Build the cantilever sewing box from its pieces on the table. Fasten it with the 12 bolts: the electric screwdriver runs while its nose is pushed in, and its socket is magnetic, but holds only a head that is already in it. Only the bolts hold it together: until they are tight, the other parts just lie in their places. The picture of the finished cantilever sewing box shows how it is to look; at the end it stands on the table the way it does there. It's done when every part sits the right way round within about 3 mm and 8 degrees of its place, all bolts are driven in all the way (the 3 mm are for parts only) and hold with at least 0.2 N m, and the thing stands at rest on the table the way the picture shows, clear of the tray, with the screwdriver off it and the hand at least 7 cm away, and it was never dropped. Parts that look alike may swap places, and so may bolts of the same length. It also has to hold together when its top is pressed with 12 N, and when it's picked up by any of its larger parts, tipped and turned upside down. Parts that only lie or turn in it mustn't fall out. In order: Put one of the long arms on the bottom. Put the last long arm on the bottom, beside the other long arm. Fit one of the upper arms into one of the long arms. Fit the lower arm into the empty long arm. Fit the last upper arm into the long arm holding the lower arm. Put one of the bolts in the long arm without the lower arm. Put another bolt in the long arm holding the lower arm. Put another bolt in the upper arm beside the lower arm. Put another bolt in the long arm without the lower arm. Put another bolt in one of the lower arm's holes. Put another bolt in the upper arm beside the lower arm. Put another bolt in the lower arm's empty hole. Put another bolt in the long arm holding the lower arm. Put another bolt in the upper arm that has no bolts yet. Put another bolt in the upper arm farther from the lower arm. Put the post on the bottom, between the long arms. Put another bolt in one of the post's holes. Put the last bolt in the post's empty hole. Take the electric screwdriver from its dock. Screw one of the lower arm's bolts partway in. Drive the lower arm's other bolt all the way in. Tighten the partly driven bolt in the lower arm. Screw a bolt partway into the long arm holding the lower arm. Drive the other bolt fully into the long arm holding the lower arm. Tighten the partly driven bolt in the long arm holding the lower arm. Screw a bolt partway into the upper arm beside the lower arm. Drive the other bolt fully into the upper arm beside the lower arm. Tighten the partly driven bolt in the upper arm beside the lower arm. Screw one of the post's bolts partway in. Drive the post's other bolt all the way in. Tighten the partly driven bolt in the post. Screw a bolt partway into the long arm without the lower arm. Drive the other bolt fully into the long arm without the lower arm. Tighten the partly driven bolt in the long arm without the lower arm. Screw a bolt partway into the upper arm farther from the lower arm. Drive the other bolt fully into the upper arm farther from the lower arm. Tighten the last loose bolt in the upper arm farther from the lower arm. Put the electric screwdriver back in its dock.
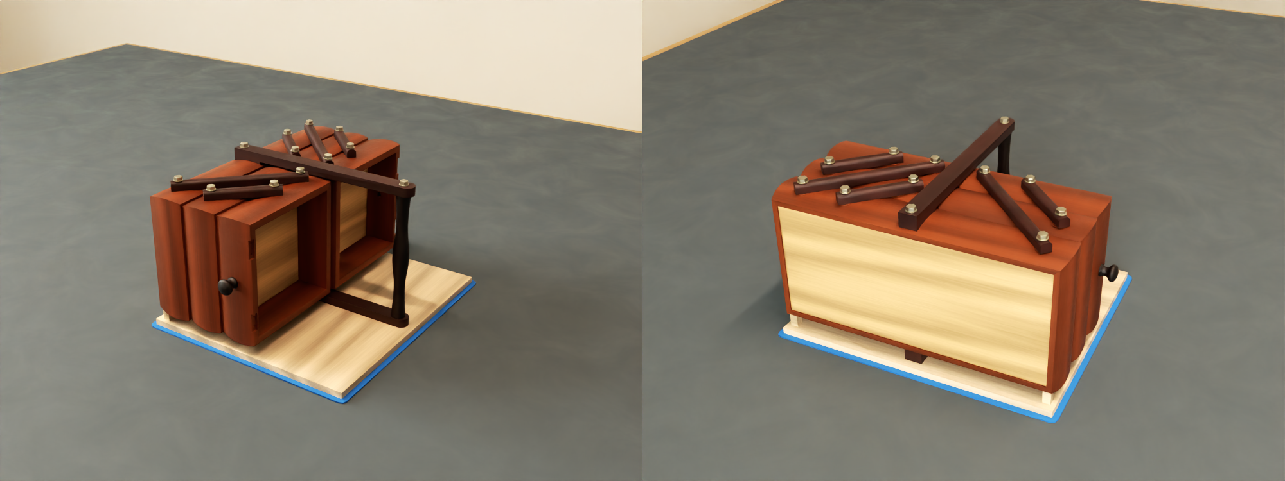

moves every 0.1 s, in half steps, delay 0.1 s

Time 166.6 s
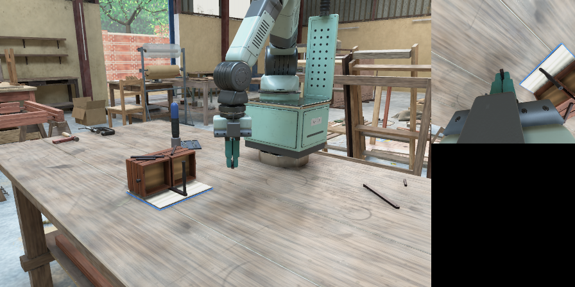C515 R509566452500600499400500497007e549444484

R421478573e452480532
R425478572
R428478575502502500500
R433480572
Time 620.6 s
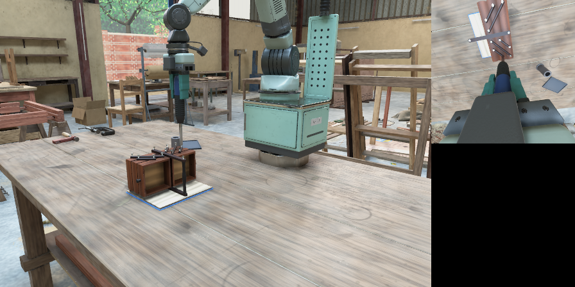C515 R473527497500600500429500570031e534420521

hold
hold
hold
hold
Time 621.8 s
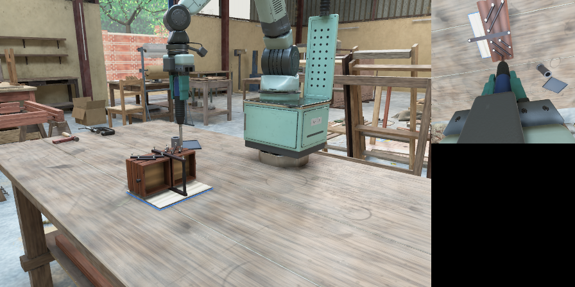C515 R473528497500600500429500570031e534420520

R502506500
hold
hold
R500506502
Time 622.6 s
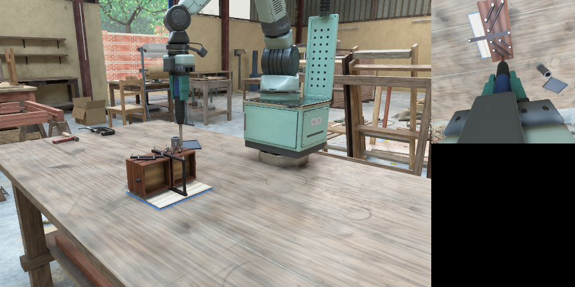C515 R473528498500600499429500570031e534420520

hold
hold
hold
hold
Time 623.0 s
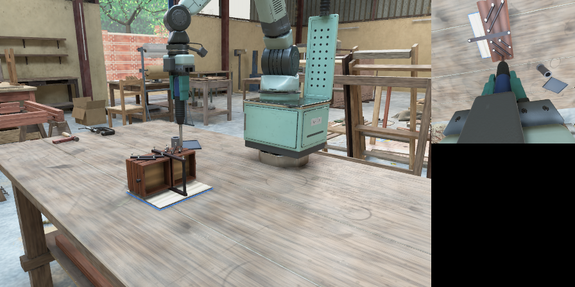C515 R473528498500600499429500570031e534420520

hold
R500502500
R500498500
hold
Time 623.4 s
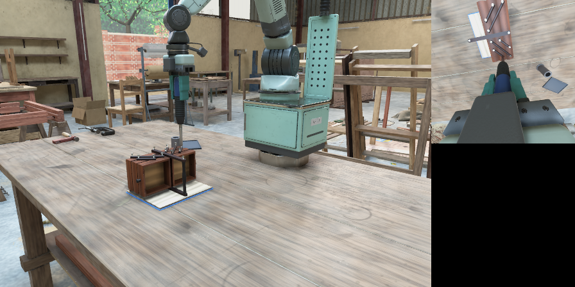C515 R473528497500600500429500570031e534420520

R500500500
hold
hold
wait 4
R500496500
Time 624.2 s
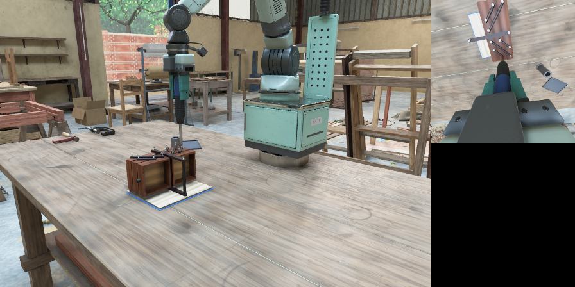C515 R473528497500600500429500570031e534420520

R500492500
R500490500
hold
hold
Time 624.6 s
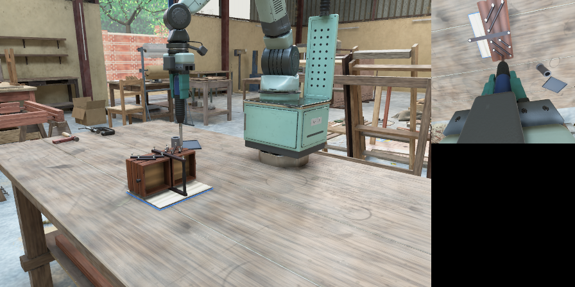C515 R473527498500600500429500570031e534420521

hold
hold
hold
hold
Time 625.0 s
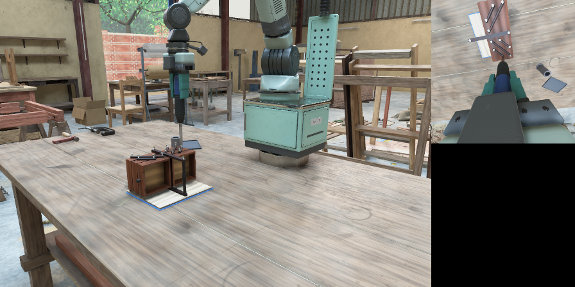C515 R473527498500600500429500570031e535420521

hold
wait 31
R500496498
R498490490
R493486479
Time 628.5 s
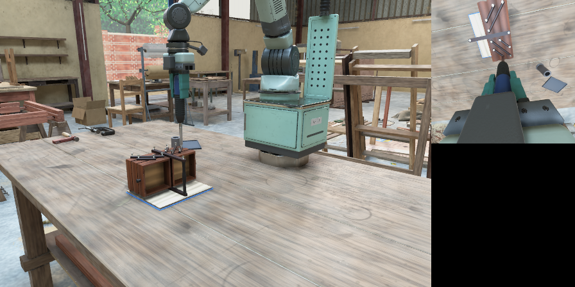C515 R473527497500600500429500570031e535420521

R490490467
R487496462
R490498465
R491498473
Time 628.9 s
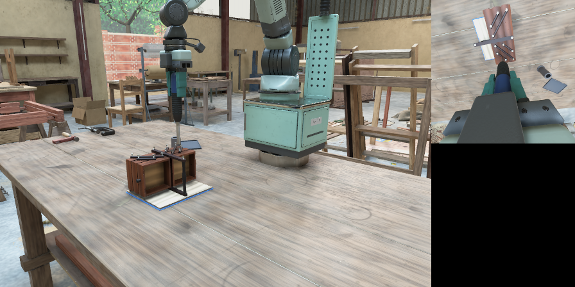C515 R471525491500600500429500570031e534422518

R493498481
R495498487
hold
hold
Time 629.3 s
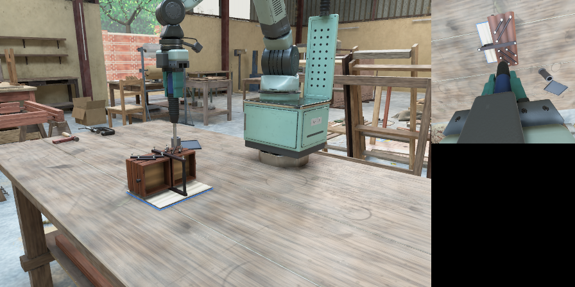C515 R469525487500600500429500570031e533423515

hold
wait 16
R502498501
R502502501
R502506501
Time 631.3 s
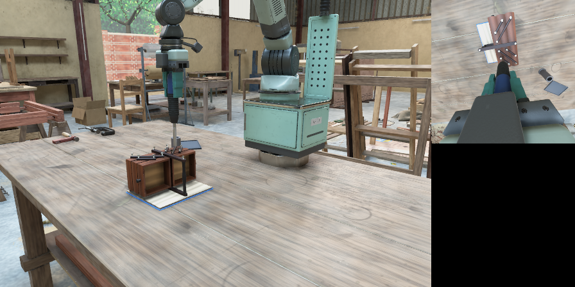C515 R469525487500600500429500570031e533423516

R502510500
R500510500
R500506500
R502502500
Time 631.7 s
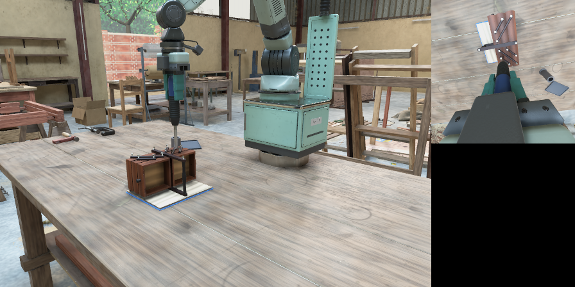C515 R470527487500600500429500570031e532424515

R504498499
R506498499
hold
R504498499
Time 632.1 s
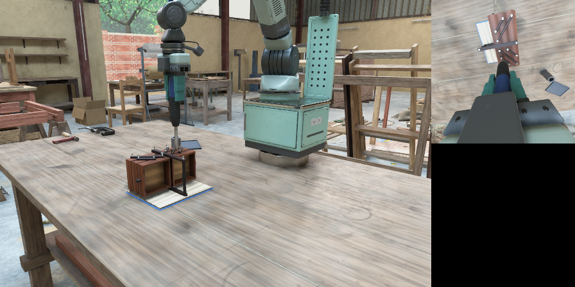C515 R470527487500600500429500570031e532424515

R500496500
R498492500
R496488501
R498486500
